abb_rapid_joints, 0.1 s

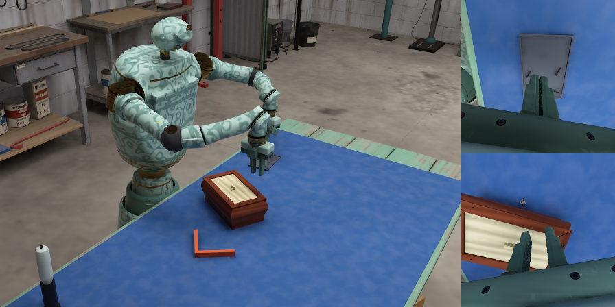R joints 88 17 -66 68 117 -125 1, 607 -104 173, 1 8 -100, 100 0 1, 21. L joints 58 65 -56 122 111 -109 -9, 417 285 87, 1 -9 -100, 100 -10 2, 2. Torso joints 258. Base. Camera 1428 -1550 1087, -48 75 -45, 83 55 2
T_ROB_R: MoveAbsJ [88.4,16.6,-65.6,68.0,117.2,-125.3,0.9], vmax, fine, tool0;
T_ROB_R: g_MoveTo 21.3;
T_ROB_L: MoveAbsJ [58.4,64.6,-56.0,122.2,110.6,-108.8,-8.7], vmax, fine, tool0;
T_ROB_L: g_MoveTo 1.6;
Set_torso [258.5];
Set_base [0.0,0.0,0.0];

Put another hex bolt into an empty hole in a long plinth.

T_ROB_R: MoveAbsJ [85.9,21.1,-63.7,80.4,120.3,-121.2,6.3], vmax, fine, tool0;
T_ROB_R: g_MoveTo 18.2;
T_ROB_L: MoveAbsJ [62.9,61.0,-54.7,122.1,117.7,-108.2,-4.9], vmax, fine, tool0;
T_ROB_L: g_MoveTo 0.0;
